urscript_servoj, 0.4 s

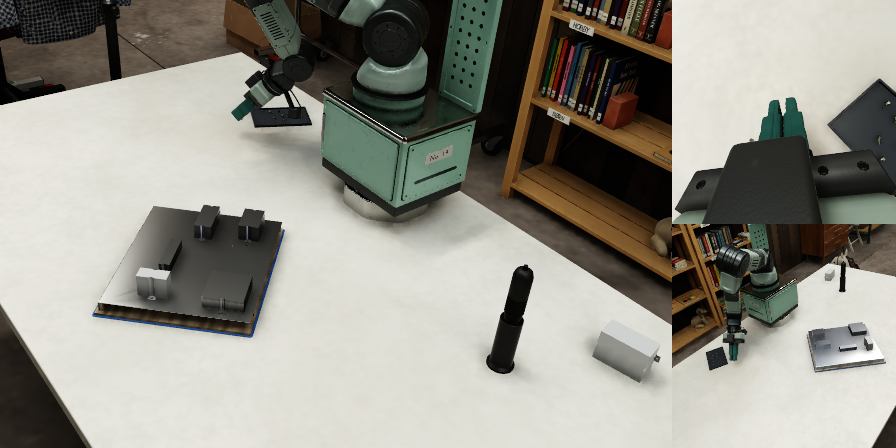R joints 54 63 -26 141 -24 -69 21, 119 -416 822, 36 -57 -74, -86 -51 -2, 6. Camera 1040 1033 1687, -54 -62 -57, -78 62 7
servoj([0.9468, 1.0935, -0.4597, 2.4572, -0.4260, -1.1983, 0.3637])
rq_move(238)

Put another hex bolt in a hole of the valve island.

servoj([0.6334, 0.9125, -0.3070, 2.4748, 0.0272, -0.6816, 0.5371])
rq_move(241)
